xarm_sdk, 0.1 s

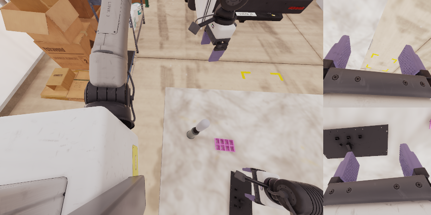R 509 -76 858, 0 0 -100, 32 95 0, 79. L 411 432 1083, 0 0 -100, 0 100 0, 94. Base. Camera 167 60 1379, 5 42 -91, 99 -12 0
right.set_servo_cartesian([509.1, -76.2, 857.9, 180.0, -0.2, 161.4])
right.set_gripper_position(716)
left.set_servo_cartesian([411.2, 432.1, 1083.0, -179.7, -0.2, -179.9])
left.set_gripper_position(850)
base.move(0.0, 0.0, 0.0)

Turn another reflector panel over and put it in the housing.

right.set_servo_cartesian([507.4, -27.0, 855.8, 180.0, -0.2, 162.8])
left.set_servo_cartesian([411.2, 432.4, 1081.7, -179.7, -0.2, -179.9])
